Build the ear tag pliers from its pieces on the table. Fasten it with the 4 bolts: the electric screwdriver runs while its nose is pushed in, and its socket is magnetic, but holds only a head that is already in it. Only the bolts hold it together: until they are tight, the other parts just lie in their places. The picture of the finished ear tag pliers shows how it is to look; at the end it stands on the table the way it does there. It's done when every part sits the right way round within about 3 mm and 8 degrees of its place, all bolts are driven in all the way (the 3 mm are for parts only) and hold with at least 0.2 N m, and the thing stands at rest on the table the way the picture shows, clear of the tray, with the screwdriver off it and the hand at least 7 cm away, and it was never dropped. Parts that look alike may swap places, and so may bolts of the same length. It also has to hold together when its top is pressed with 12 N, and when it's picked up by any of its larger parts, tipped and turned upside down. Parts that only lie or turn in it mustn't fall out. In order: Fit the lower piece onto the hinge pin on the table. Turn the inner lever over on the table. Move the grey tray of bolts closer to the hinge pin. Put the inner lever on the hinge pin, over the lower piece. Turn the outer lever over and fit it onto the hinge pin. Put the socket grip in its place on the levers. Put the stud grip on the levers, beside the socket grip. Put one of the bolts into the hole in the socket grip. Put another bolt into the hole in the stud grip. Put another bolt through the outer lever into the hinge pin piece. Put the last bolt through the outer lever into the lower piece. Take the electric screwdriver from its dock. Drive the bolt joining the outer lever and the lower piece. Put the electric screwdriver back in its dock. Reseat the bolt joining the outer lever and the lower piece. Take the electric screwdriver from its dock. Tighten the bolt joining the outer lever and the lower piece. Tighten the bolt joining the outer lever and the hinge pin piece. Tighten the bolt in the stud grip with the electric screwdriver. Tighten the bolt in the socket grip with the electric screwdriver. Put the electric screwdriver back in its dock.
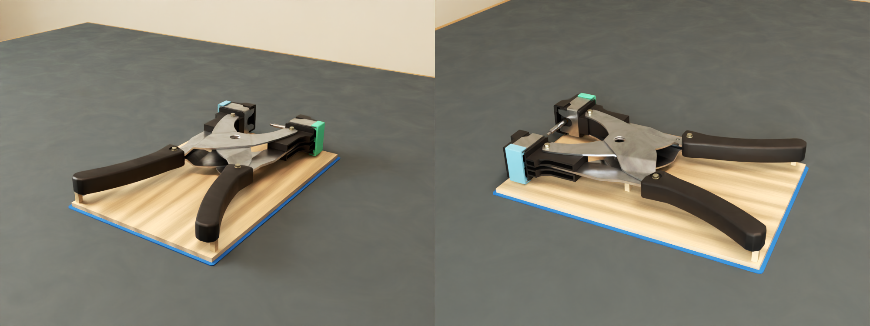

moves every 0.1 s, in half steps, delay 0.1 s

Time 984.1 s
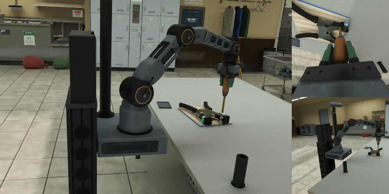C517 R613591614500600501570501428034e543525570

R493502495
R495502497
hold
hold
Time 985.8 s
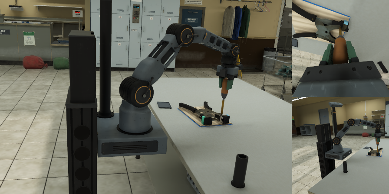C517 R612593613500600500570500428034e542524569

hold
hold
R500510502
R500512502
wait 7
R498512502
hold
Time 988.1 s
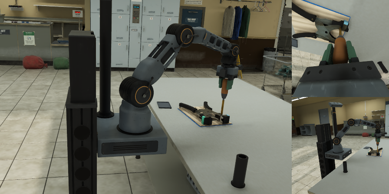C517 R612594613500600500570500428034e542524569

R502506502
R501506504
R499504504
R496504503
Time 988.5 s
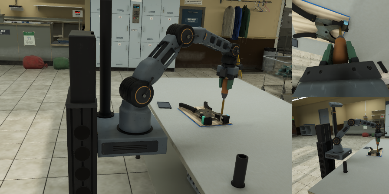C517 R612593613500600500570500428034e542525569

R494506501
R496506499
R498504498
R502504498
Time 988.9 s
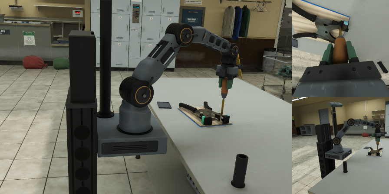C517 R611593613501600500570499428034e541524569

hold
R500506500
R498506502
hold
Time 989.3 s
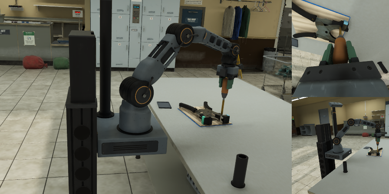C517 R612593613500600501570500428034e542524569

hold
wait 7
R500504502
hold
R498502502
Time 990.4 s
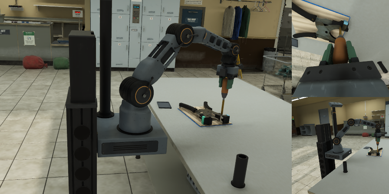C517 R612593613500600500570500428034e542524569

R498502502
R498502502
hold
hold
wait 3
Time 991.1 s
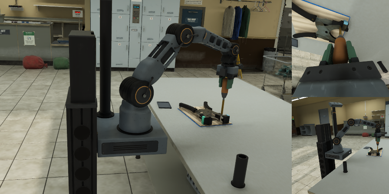C517 R612593613501600500570499428034e542524569

hold
hold
hold
hold
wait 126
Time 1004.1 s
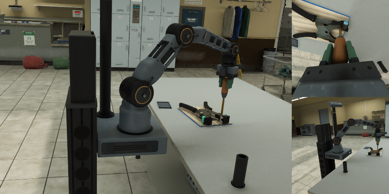C517 R612593613501600500570500428034e542524569

hold
hold
hold
hold
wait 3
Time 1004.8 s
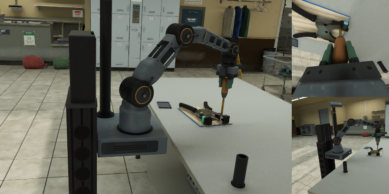C517 R612593613500600500570500428034e542524569

hold
hold
hold
hold
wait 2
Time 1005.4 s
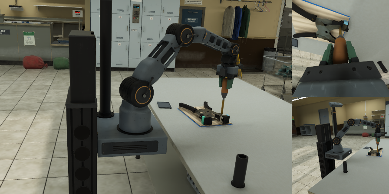C517 R612593613500600500570500428034e542524569

hold
hold
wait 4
R500506502
R500508502
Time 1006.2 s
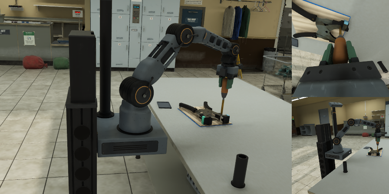C517 R612593613500600500570500428034e542524569

R500508500
R500508500
R500508500
R500510502
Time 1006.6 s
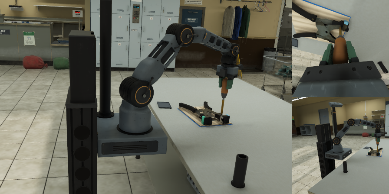C517 R612593613500600500570500428034e542524569

hold
R500510500
R500510500
hold
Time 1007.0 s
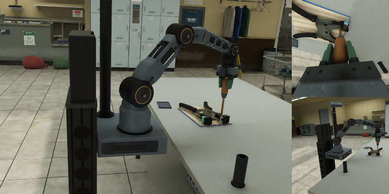C517 R612593613500600500570500428034e542524569

hold
R500512500
hold
hold
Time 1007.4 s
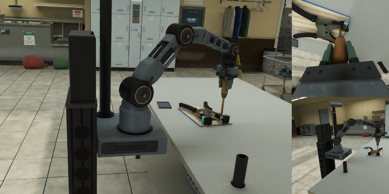C517 R612593613500600500570500428034e542524569

hold
R500510500
hold
hold
hold
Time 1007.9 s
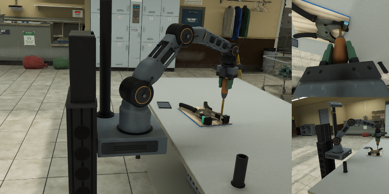C517 R612593613500600500570500428034e542524569

hold
hold
hold
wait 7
R500506500
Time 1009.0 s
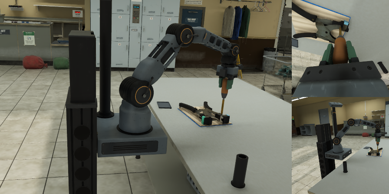C517 R612593613500600501570500428034e542524569

hold
R502504502
hold
R500504502
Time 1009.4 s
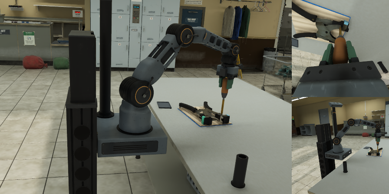C517 R612593613500600500570500428034e542524569

R496504503
R496504501
R496504499
R497504496
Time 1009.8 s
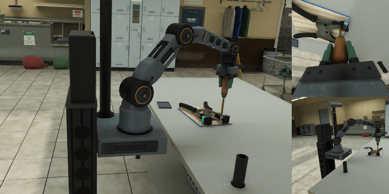C517 R612592614501600500570499428034e542524569

R499504496
R501504496
R502504498
R500504500
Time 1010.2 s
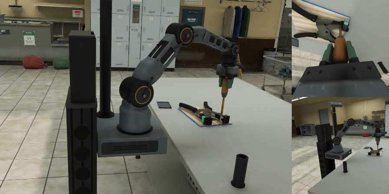C517 R612592613501600501570500428034e542524569

hold
hold
hold
hold
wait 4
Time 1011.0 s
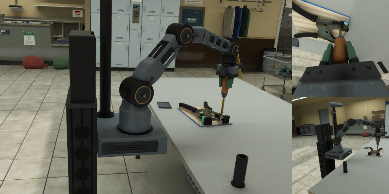C517 R612592613501600501570500428034e542524569

hold
R498504500
hold
hold
R500502500
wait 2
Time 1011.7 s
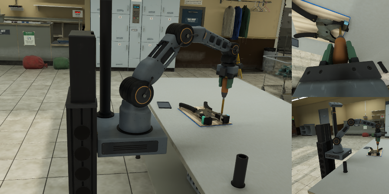C517 R612592613501600501570500428034e542524569

hold
hold
hold
hold
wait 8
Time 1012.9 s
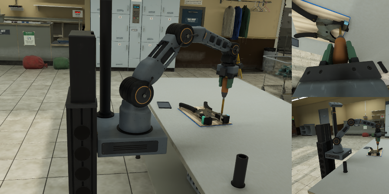C517 R612592614501600501570500428034e542524569

hold
hold
hold
hold
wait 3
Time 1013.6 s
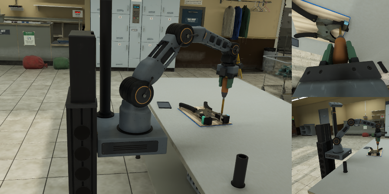C517 R612592614501600501570500428034e542524569

hold
hold
hold
hold
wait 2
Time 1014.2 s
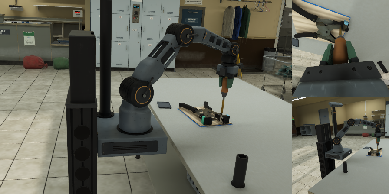C517 R612592614501600501570500428034e542524569

hold
hold
hold
hold
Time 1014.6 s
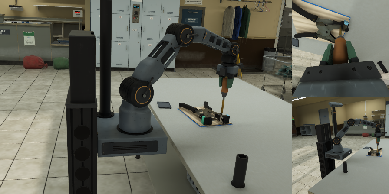C517 R612592614501600501570500428034e542524569

hold
hold
hold
hold
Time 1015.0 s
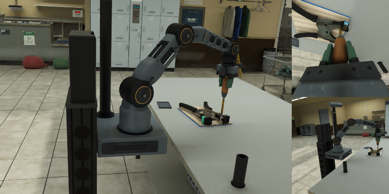C517 R612592614501600501570500428034e542524569

hold
hold
hold
hold
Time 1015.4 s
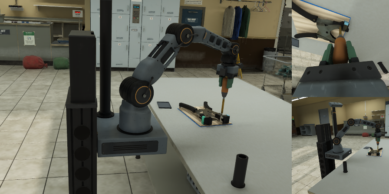C517 R612592614501600501570500428034e542524569

hold
hold
hold
hold
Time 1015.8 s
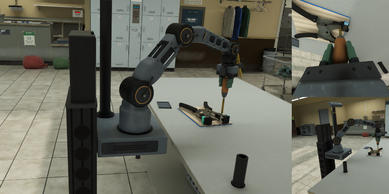C517 R612592614501600501570500428034e542524569

hold
hold
hold
hold
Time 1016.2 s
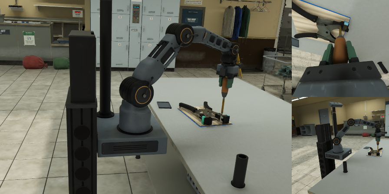C517 R612592614501600501570500428034e542524569

hold
hold
hold
hold
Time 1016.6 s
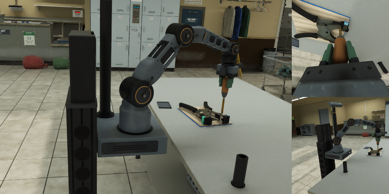C517 R612592614501600501570500428034e542524569

hold
hold
R498504498
hold
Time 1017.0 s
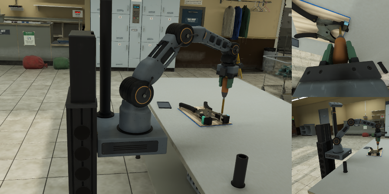C517 R612592614501600501570500428034e542524569

hold
hold
hold
hold
